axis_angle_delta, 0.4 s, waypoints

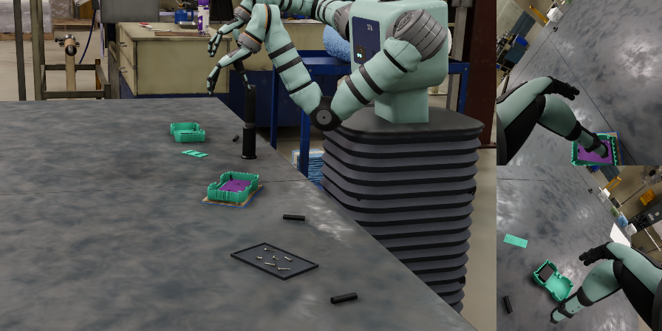R 401 -397 279, 0 0 -100, 100 4 0, 81, tips 13 -10 103, 18 89 104, 3 89 105. L 492 38 241, -6 0 -100, -100 0 6, 81, tips 13 10 103, 18 -89 104, 3 -89 105. Base. Camera 910 1851 566, -24 -93 -27, -97 25 3

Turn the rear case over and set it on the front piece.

right position: 3.4 0.3 -5.7; rotation: 0.00 -0.01 1.00 23.5; middle: 0.0 -0.2 0.0
left position: 0.0 -0.1 0.0; rotation: 0.01 -1.00 0.09 0.4
base: 0.0 0.0 0.0
